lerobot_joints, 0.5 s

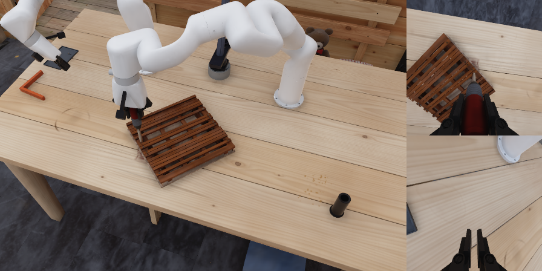R joints -58 15 -2 122 6 74 -44, 259 -626 90, -18 49 -85, 37 84 40, 9. L joints 30 41 27 62 -18 79 63, 515 -140 226, 2 0 -100, 14 -99 1, 32. Camera 1209 348 1122, -59 -21 -78, -32 95 -1
{"right_j1.pos": -57.9, "right_j2.pos": 15.1, "right_j3.pos": -1.6, "right_j4.pos": 121.7, "right_j5.pos": 6.2, "right_j6.pos": 74.3, "right_j7.pos": -43.7, "right_grip.pos": 10, "left_j1.pos": 30.5, "left_j2.pos": 41.1, "left_j3.pos": 26.8, "left_j4.pos": 62.5, "left_j5.pos": -18.1, "left_j6.pos": 79.3, "left_j7.pos": 63.0, "left_grip.pos": 35}

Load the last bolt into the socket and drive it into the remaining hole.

{"right_j1.pos": -60.2, "right_j2.pos": 12.1, "right_j3.pos": -10.4, "right_j4.pos": 128.3, "right_j5.pos": 5.2, "right_j6.pos": 61.6, "right_j7.pos": -18.4, "right_grip.pos": 11, "left_j1.pos": 30.5, "left_j2.pos": 41.0, "left_j3.pos": 26.9, "left_j4.pos": 62.5, "left_j5.pos": -18.1, "left_j6.pos": 79.4, "left_j7.pos": 63.0, "left_grip.pos": 0}
